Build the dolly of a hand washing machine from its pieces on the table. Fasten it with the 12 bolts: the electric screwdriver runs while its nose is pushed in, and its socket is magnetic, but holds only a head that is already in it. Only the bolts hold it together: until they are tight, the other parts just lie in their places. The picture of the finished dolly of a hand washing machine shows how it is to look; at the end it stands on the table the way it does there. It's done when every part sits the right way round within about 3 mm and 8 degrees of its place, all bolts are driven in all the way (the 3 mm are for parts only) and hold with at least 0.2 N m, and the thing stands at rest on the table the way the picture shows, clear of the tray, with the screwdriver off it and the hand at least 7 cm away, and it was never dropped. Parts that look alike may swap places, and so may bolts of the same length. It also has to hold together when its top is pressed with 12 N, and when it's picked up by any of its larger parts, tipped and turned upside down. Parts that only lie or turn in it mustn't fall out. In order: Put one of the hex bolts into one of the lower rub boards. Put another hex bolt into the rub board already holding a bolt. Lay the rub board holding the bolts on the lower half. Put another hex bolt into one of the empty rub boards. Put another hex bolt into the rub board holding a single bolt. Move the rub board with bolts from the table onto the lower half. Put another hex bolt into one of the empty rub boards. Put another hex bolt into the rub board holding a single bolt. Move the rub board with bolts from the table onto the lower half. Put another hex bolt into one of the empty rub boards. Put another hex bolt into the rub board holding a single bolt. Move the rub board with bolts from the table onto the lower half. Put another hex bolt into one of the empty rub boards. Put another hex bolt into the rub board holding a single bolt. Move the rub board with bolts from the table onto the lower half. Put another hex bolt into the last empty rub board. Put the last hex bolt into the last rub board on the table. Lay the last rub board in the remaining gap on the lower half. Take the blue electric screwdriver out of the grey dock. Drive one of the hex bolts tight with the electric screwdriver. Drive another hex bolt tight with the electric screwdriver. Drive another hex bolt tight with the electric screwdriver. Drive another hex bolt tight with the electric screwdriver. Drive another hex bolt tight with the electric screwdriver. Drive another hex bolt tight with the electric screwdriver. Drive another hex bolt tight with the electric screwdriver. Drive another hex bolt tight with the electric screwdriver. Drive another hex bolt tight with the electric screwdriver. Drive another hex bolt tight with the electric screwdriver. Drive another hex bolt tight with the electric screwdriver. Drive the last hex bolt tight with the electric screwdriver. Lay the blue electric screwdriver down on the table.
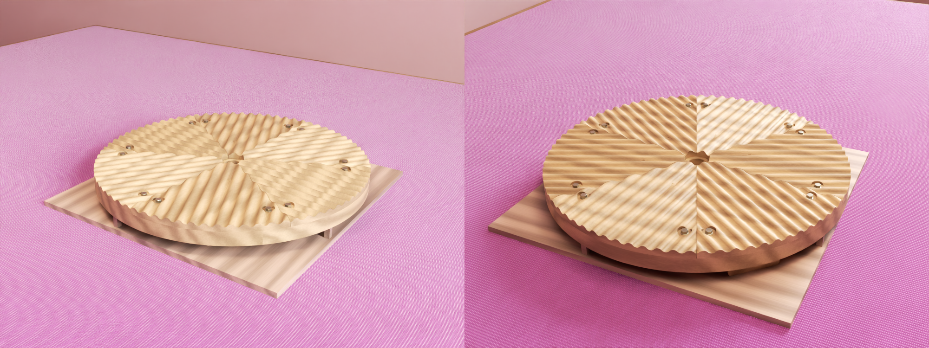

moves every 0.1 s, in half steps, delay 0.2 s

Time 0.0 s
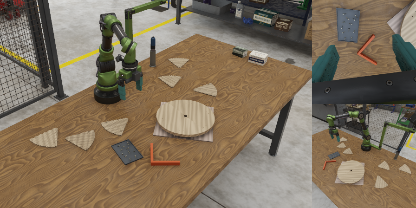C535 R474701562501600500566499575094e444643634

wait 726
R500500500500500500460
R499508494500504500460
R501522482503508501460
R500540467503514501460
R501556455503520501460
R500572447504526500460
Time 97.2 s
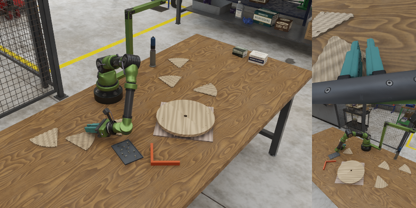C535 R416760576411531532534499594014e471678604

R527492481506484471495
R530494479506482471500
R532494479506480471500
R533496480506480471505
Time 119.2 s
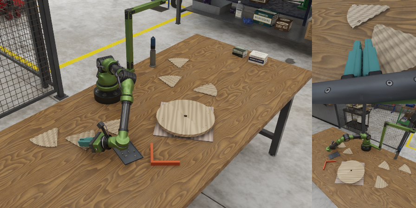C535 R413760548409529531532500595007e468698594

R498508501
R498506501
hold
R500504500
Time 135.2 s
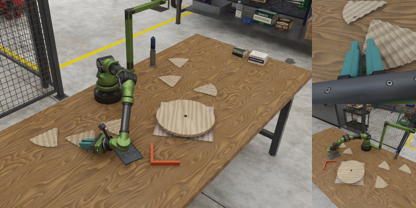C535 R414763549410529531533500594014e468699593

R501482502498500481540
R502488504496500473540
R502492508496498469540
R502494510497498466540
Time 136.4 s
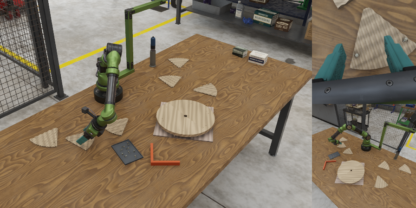C535 R414756554442578522524491597068e448664605

R502494514493494466500
R502496514491494467500
R502498514490494465500
R503498516490494465500
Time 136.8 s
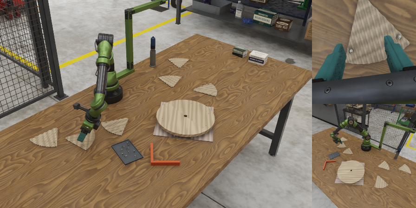C535 R415755557462591515518491598068e439656612

R503498516489494467500
R504498514489494472500
R503498512491496476500
R502498510493496479500e486490517
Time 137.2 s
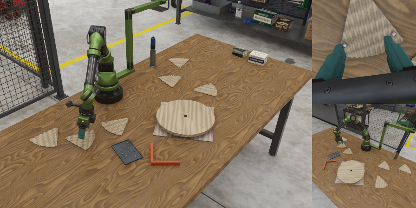C535 R416755560486599506512496599068e430650619

R501500506494496483500
R500500504497498488500
hold
R500500500500500500500
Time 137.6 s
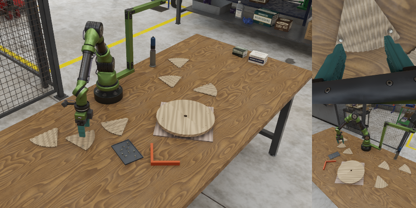C535 R416755561500600500509500600068e427648622

hold
R500500500
hold
hold
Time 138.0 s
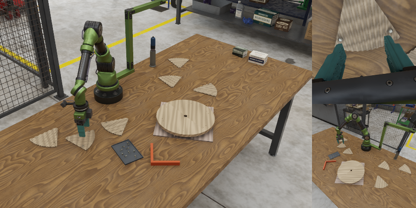C535 R416755562500600500509500600068e427648622

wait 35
R500506500e509502496
R501522502
R501536502e512512479
R501540502500498500500
R500534500
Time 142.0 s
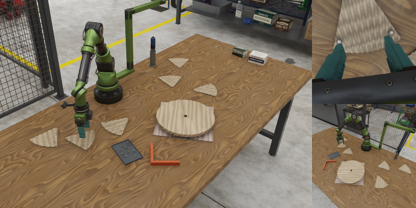C535 R416759562501600500509500600068e429650619

R500526500
R500518500
R500516500
R500514500
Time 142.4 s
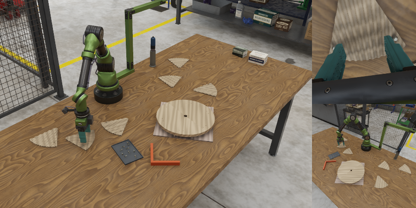C535 R416765562500600500508500600068e429652616

R500508500
hold
hold
hold
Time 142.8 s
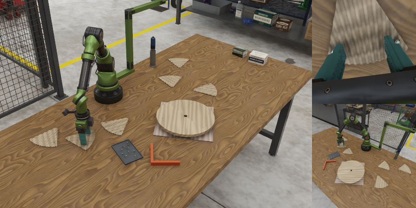C535 R416767562500600500508500600068e429653615

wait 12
R500500500500500500510
hold
hold
hold
R500500500500500500504
hold
R500500500500500500503
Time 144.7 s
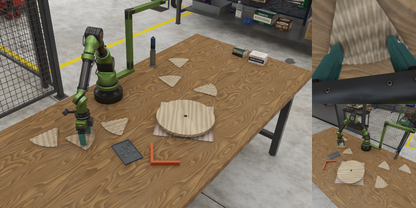C535 R416767562500600500508500600082e429653615

hold
hold
hold
R500500500500500500509
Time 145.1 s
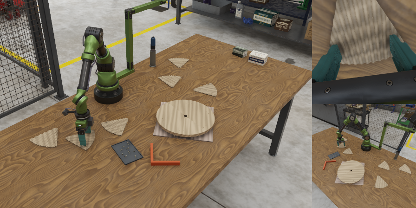C535 R416767562500600500508500600085e429653615

hold
hold
hold
hold
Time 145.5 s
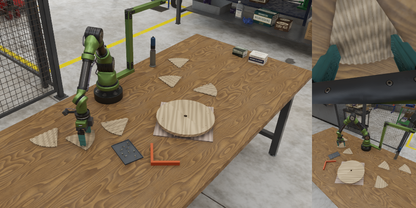C535 R416767562500600500508500600089e429653615

hold
hold
hold
hold
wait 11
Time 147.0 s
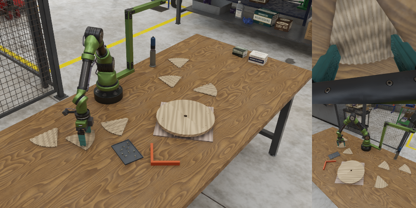C535 R416767562500600500508500600089e429653615

hold
hold
hold
hold
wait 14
